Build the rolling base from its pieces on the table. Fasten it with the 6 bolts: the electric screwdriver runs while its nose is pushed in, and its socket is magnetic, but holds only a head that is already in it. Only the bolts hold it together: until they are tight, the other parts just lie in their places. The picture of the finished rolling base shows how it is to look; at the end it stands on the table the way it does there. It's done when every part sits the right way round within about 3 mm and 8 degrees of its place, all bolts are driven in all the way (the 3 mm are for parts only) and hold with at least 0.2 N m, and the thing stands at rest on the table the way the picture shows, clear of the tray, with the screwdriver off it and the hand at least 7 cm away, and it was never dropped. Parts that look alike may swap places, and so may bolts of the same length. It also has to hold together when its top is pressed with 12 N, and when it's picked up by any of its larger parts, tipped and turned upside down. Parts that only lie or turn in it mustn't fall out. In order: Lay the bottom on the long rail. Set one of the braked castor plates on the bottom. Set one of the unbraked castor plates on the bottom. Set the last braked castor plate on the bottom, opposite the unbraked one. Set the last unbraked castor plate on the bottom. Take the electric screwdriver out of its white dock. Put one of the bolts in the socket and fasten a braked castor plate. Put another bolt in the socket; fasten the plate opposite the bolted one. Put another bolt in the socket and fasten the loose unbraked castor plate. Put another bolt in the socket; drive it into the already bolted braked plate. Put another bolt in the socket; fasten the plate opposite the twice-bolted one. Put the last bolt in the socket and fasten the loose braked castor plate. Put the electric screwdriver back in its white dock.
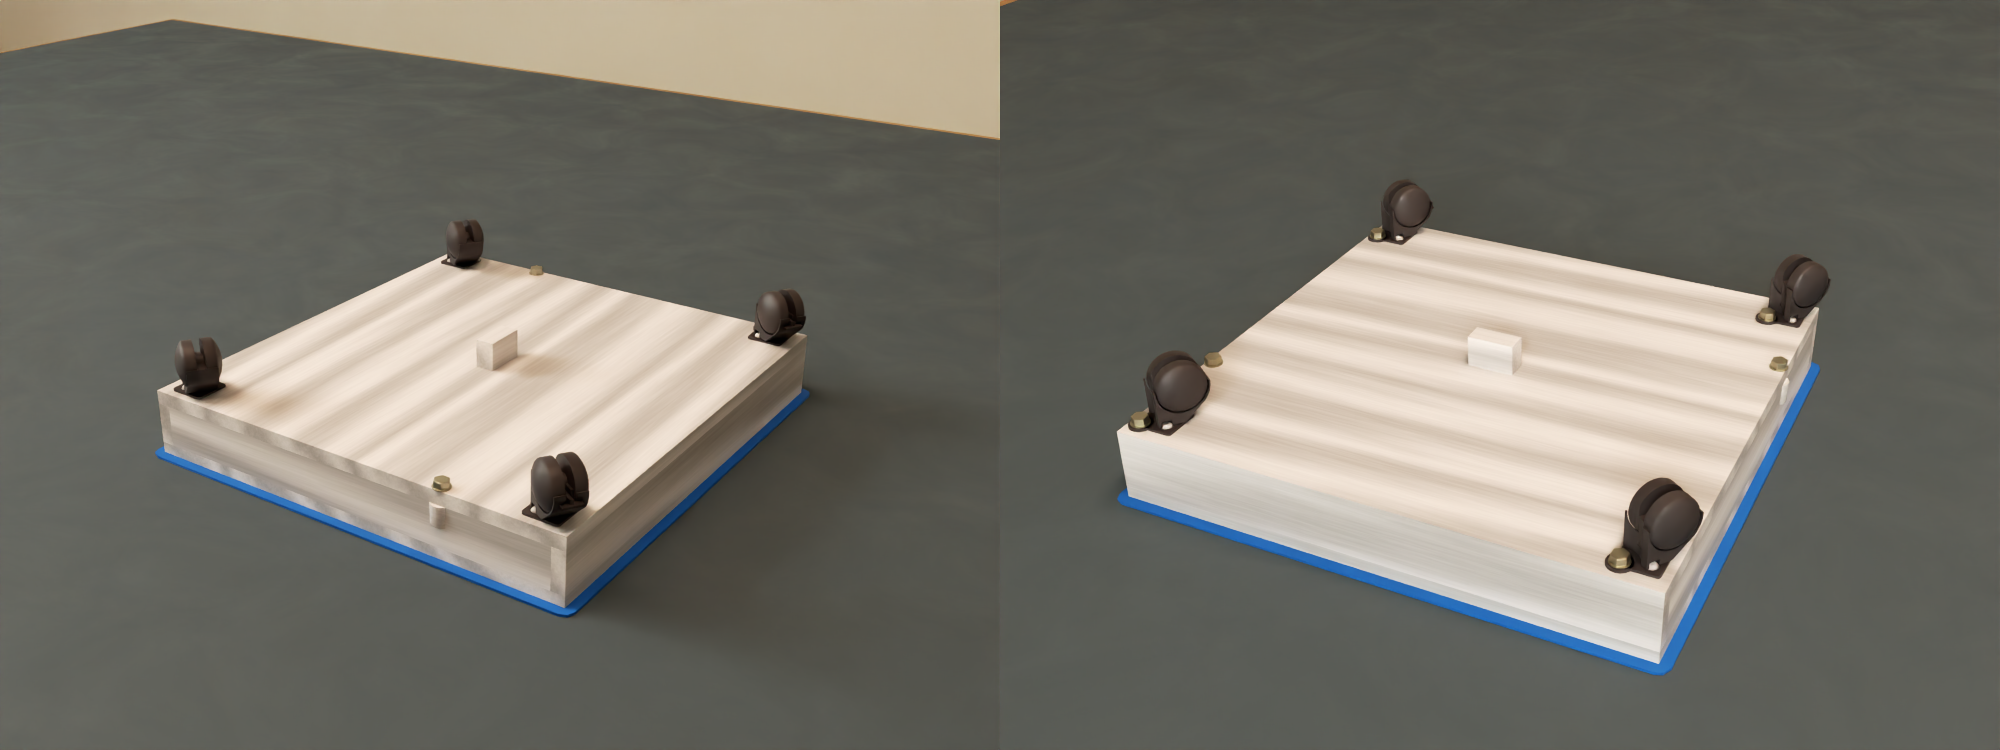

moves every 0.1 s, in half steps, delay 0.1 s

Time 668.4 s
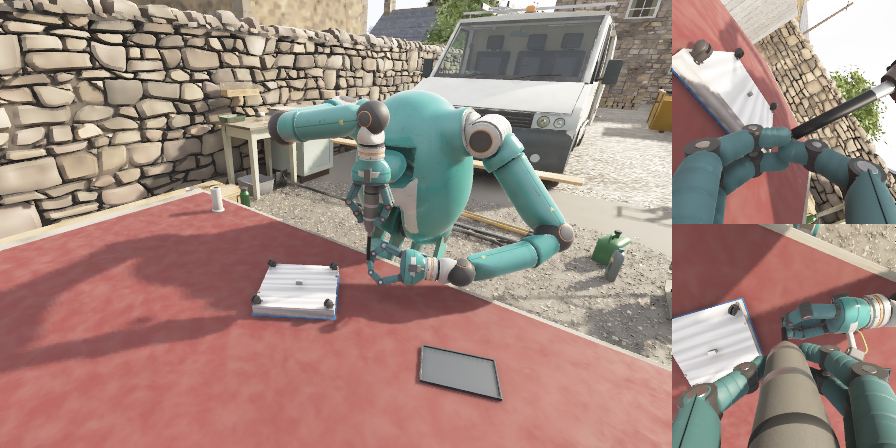C525 R524584437502600498593497464024t500479645i512521647m488519646e468540487 L524617438401500517509416553000t500504629i512497630m488498630e651602453

R501498501500532500500
R500500503499532501500
R500500503500532500500
R500498503500532500500
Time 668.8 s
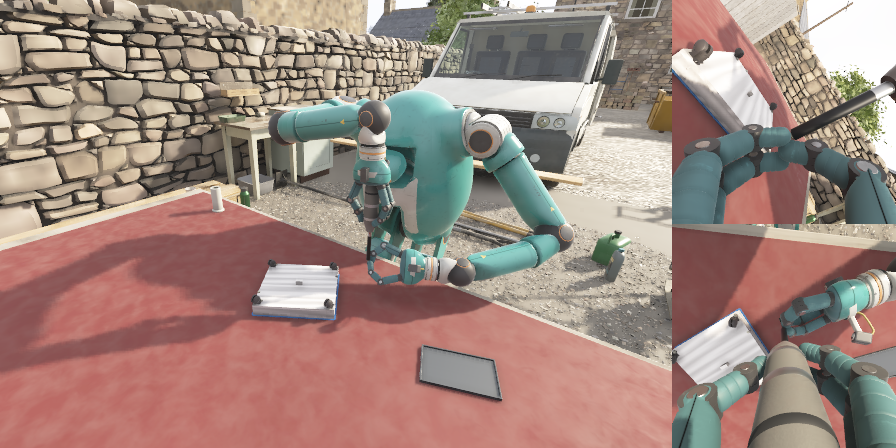C525 R524584437502600497582497443024t500479645i512521647m488519646e468540487 L524617438402500517509416553000t500504629i512497630m488498630e651602453

R499498501500532500500
R499498501500516500500
R499500501500494500500
R500500500501478501500
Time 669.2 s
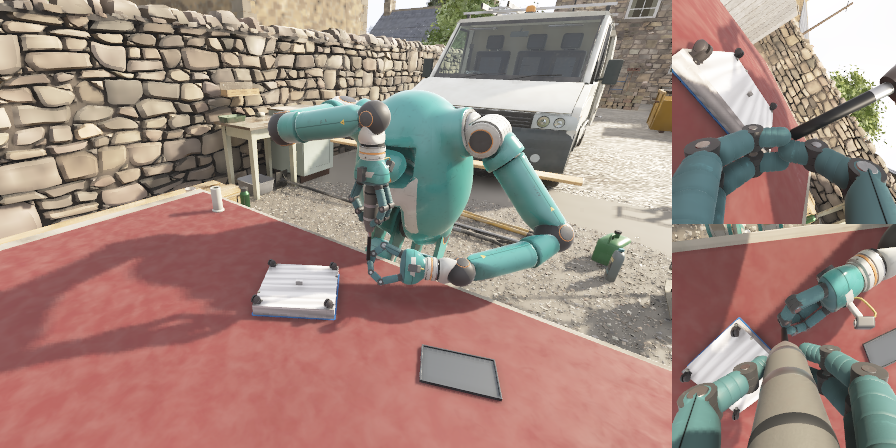C525 R524584437502600497578496438024t500479645i512521647m488519646e468541488 L524617438401501517509416553000t500504629i512497630m488498630e651602453

R500500497501472501500i500479492
R501500499501478501500
hold
hold
